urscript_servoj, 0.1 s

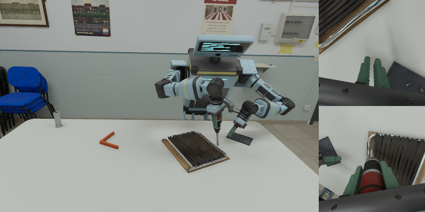R joints 114 24 -73 83 -87 96 16, 555 -79 209, -7 21 -98, 68 -70 -20, 37. L joints 79 43 -70 125 -117 67 -41, 411 66 51, 13 -50 -85, -88 34 -33, 10. Torso joints 385. Base. Camera 1411 -408 654, -92 2 -38, 1 100 2
servoj([1.9902, 0.4102, -1.2746, 1.4456, -1.5137, 1.6794, 0.2750]) # right
rq_move(170) # right
servoj([1.3820, 0.7533, -1.2202, 2.1845, -2.0486, 1.1764, -0.7120]) # left
rq_move(233) # left
set_torso([0.385])
set_base([0.000, 0.000, 0.0000])

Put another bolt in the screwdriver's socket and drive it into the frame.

servoj([2.0497, 0.2864, -1.3450, 1.2247, -1.5958, 1.7185, 0.3901]) # right
rq_move(193) # right
servoj([1.4803, 0.7767, -1.2927, 2.1940, -1.9966, 1.2744, -1.0550]) # left
rq_move(232) # left
